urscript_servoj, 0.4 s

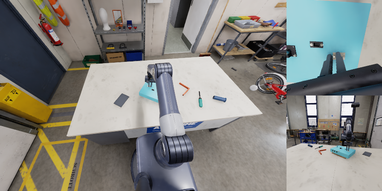R joints 0 76 43 0 61 12, 686 3 81, -1 1 -100, 21 98 1, 12. Torso joints 586. Base. Head -6 54. Camera 15 146 842, 58 -6 -81, -10 -99 0
servoj([-0.0026, 1.3338, 0.7502, 0.0062, 1.0560, 0.2100])
rq_move(227)
set_torso([0.586])
set_base([0.000, 0.000, 0.0000])
set_head([-0.1031, 0.9414])

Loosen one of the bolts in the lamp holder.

servoj([-0.0019, 1.3295, 0.7578, 0.0063, 1.0492, 1.0256])
